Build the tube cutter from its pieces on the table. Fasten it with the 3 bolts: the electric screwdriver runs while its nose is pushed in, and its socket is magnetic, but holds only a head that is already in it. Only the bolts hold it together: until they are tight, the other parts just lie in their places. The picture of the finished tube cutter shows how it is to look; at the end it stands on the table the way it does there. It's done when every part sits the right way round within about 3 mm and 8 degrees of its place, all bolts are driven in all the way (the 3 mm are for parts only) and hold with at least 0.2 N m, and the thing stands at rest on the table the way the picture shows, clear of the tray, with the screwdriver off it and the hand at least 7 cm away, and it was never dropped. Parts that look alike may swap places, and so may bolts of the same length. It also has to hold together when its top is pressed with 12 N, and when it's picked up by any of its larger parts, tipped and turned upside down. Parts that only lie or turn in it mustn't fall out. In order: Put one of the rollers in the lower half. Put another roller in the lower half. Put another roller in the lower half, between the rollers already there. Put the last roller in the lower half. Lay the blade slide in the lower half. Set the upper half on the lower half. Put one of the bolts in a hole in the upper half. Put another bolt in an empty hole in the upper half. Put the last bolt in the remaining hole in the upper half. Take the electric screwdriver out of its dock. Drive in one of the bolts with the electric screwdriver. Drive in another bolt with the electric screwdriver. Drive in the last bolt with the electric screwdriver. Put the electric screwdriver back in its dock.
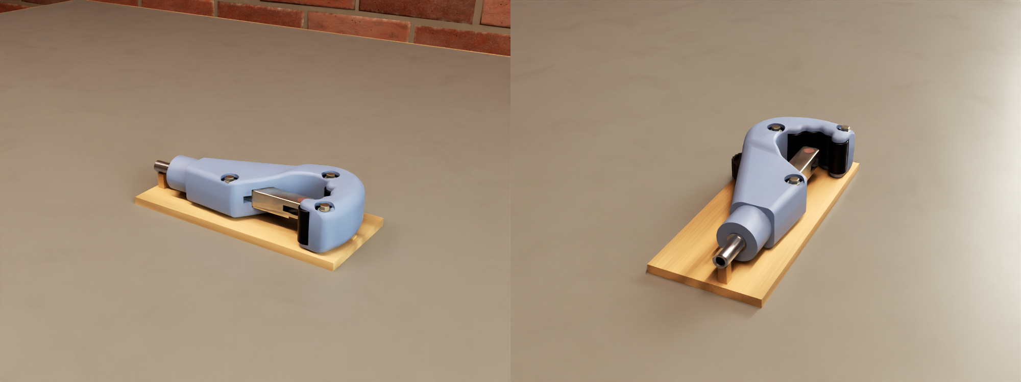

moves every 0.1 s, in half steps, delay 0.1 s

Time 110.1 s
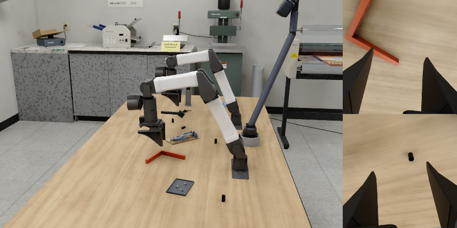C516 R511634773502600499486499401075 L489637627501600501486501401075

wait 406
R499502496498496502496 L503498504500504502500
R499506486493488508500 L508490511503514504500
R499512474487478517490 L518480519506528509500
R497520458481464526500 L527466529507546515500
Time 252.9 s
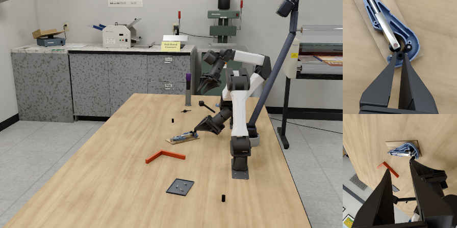C516 R538611746455579458576558529029 L534648707432572515510490599011

hold
L505516497
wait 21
L506514499
L507510503496500499500
L509508506496500503500
L508510507495500505500
L506508509495502503504
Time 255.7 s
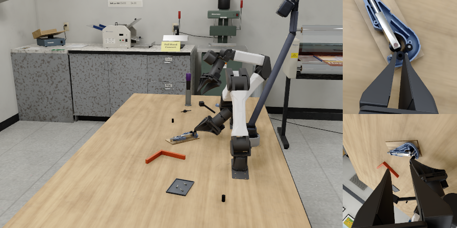C516 R538611746455579458576558529029 L534649707431571513510491599011

L506508509
L506504509500502500514
L506502509500502500505
hold
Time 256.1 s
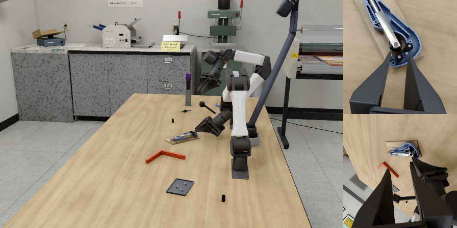C516 R538611746455579458576558529029 L534649707430571512510493599025

hold
hold
hold
hold
hold
hold
L505504505
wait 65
L503502504
R487504505506500499500 L499488504502500502500
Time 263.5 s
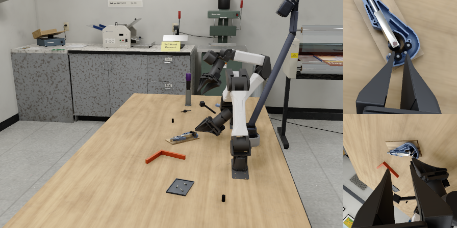C516 R538611746455579458576558529029 L535649708430571512511493599016

R469510510513504495500 L496470503504498501500
R445524522525508493500 L494456499504496499500
R425536534537514490500 L489444496507494494500
R413554543547518488500 L484444491511492492500
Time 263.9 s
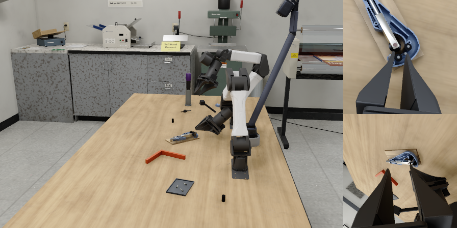C516 R533614749458584467579552532029 L534647707430571511509494599016

R408570548554520485494 L476450483514490487500
R413574551558518484500 L471460469513486483500
R416570550560516485500 L467466460514482479505
R423566545559512488500 L462466447517478474500
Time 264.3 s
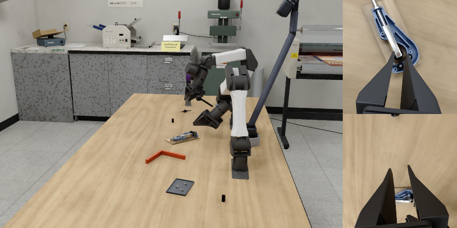C516 R518627758465594500587533536023 L530640703435575511503488599016

R431562539557510488500 L458460435524474470500
R441558533551506491500 L455452420530470465500
R450552527547504492500 L457448403535466460504
R457548521544504495500 L467446390538464459500
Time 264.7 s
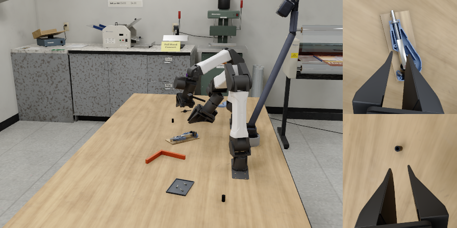C516 R508638765473591532591513539023 L522632693447583514485474595025

R461544518540502496500 L478446386542464458500
R466542515536500497500 L492450391543468462500
R472536512532500497500 L502454402542470467504
R477528507526500499500 L515462413539474471500
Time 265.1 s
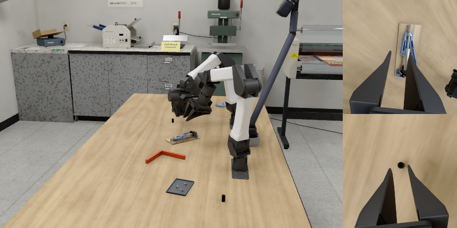C516 R502645768476582553592501540023 L518622675462588528460457581029

R480520504520500500500 L521468422536478476500
R486512501 L525472432534480479500
L524474440531482483500
L526478448530484486500
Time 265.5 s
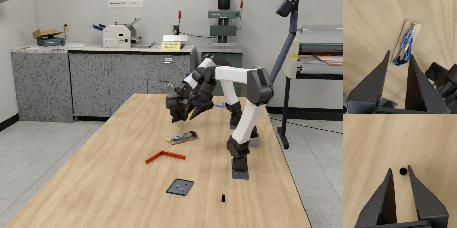C516 R500649769478576561592495540023 L520615663469585542444447564029

R493500497 L527480453526486486500
L525486464520490490500
L519492474514492491500
L515500483
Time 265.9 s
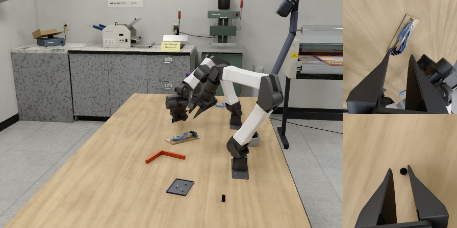C516 R500649769478576561592495540023 L524611656470579553437442552029

hold
L507506492501498496500
L505508495
hold
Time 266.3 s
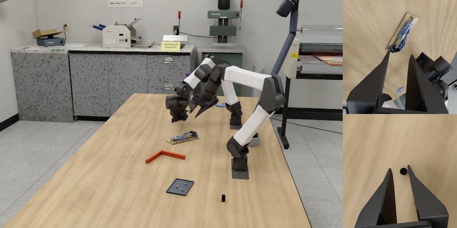C516 R500649769478576561592495540023 L524610655470578554436441549029

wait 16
R496502499
R500512502502500498500
R507522505503500495500
R509530506503502495500
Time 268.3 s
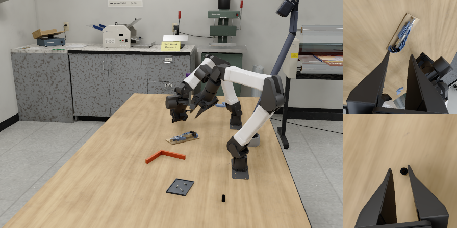C516 R500649770478576561592495540023 L524610655470579554436441549029

R508536509
R506538509501502496500
R506538511
R506534509
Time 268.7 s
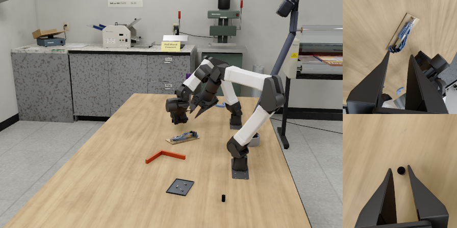C516 R501653770479576561592494539023 L524610655470579554436441549029

R506530507502502498500
R503524505
R503520504
hold
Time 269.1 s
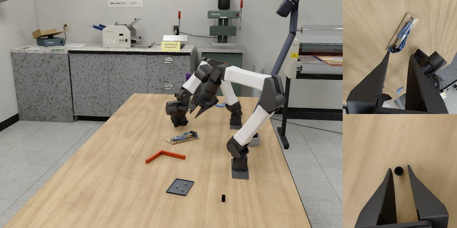C516 R501657771480576561592494539023 L524610655470579554436441549029

hold
R505508505502502498476
hold
hold
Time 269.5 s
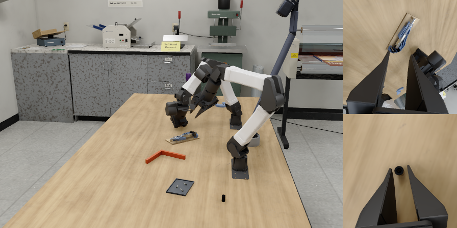C516 R501658771480576562592494538013 L524610655470579554436441549029

hold
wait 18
R498492500500502500500
R493472497498500502500
R491458498496502503500
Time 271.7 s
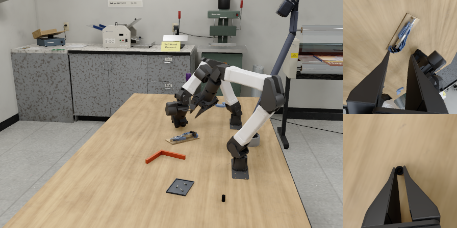C516 R501658771480576562592493538011 L524610655470579554436441549029

R492450500493504504500
R493454497486506503500
R494464501480508500500
R498478500475510497500
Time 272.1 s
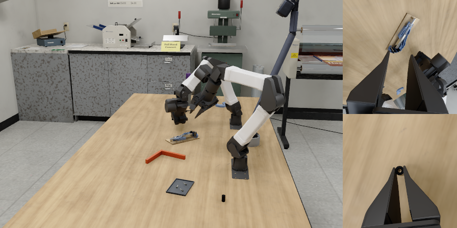C516 R501653770481578560592493538011 L524610655470579554436441549029

R500486500468514494500
R502490498461516492500
R501488494453520491500
R504494489445522489500
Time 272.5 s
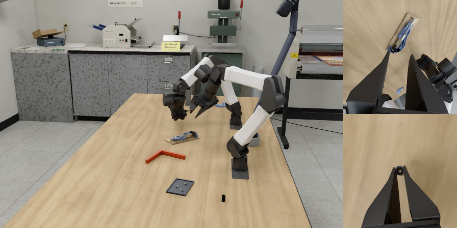C516 R501652770490588547594494532011 L524610655470579554436441549029

R505504483436526487500
R501510477430528488500
R496512470428530488500
R491512465427530491500
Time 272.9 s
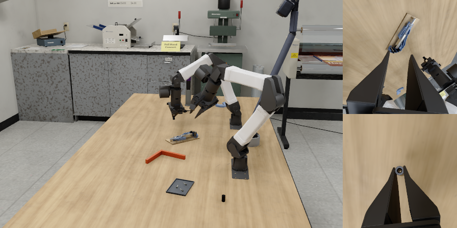C516 R502652768501599514598496520011 L524610655470579554436441549029

R486508464425532493500
R479504466426532497500
R469502470425532501500
R466508474427532503500
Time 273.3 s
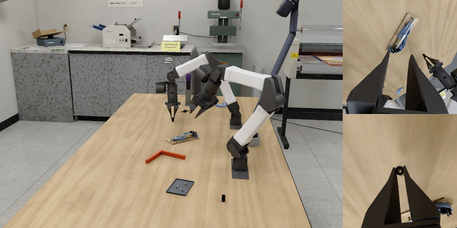C516 R501654761504595470600497504011 L524610655470579554436441549029

R469516478427532501500
R470518486437528503500
R474518493448524505500
R483522497466516503500
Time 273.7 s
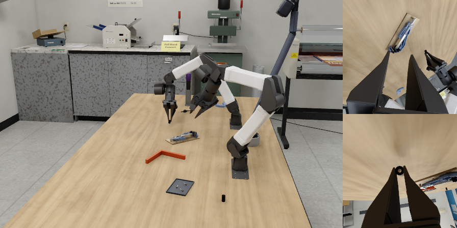C516 R496656757494575434599497488011 L524610655470579554436441549029

R494530499480510500500
R500532500
R502528500
hold
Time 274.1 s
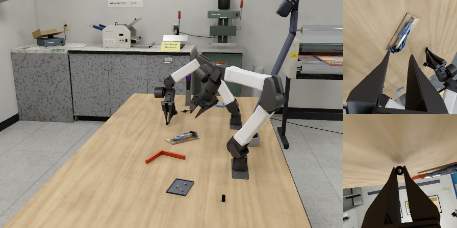C516 R493659757488565425598497482011 L524610655470579554436441549029

R504512499496502499504
R504512499
R504512499497500496514
R504512499499500496504
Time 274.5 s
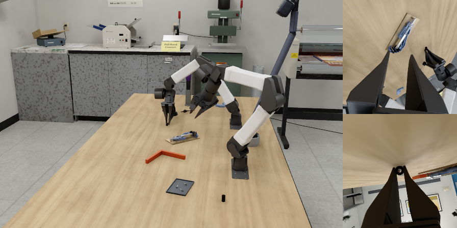C516 R493660757487564424598497481012 L524610655470579554436441549029

hold
hold
R498510500500500500507
R494496501500500502500
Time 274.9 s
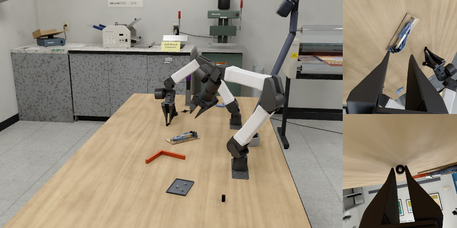C516 R494659757487563424598496481016 L524610655470579554436441549029

R491480504501500506500
R491466504
R492454502
R492450500
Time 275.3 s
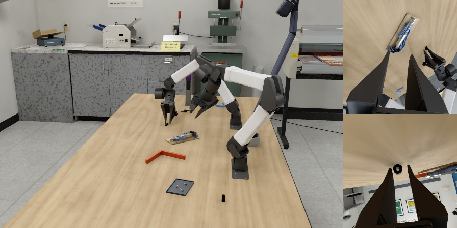C516 R493659757487563424598496481023 L524610655470579554436441549029

R492452502
R493464504
hold
hold
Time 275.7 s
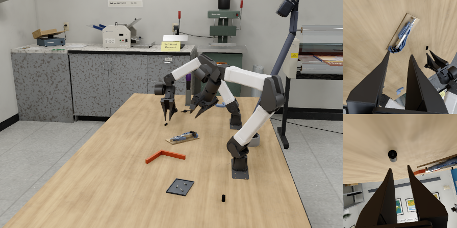C516 R493653757487564424598498481023 L524610655470579554436441549029

hold
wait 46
R498488500504500499500
R504492497506504489500
R510494498511512475500
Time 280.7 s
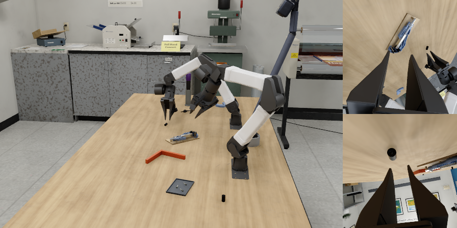C516 R493653757487564424598497481023 L524611655470579554436442549029

R518492496516520460500
R526486497522528448500
R530478498527536441500
R535472499532542440500
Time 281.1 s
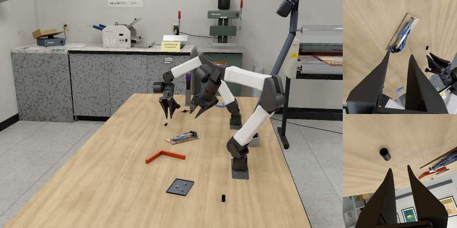C516 R496651757493571430593480470023 L524611655470579554436442549029

R535466499535546442500
R533462499538548445504
R530460498540550449500
R526462497542552455500
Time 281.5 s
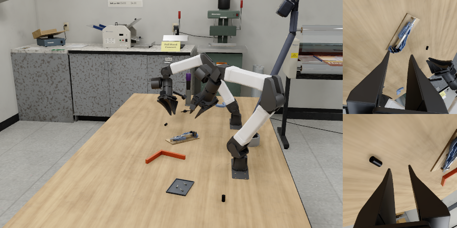C516 R502645756503584446572460442027 L524611655470579554436442549029

R520470496543554462500
R511480496544556468503
R503492495548560474500
R492502493547562482500
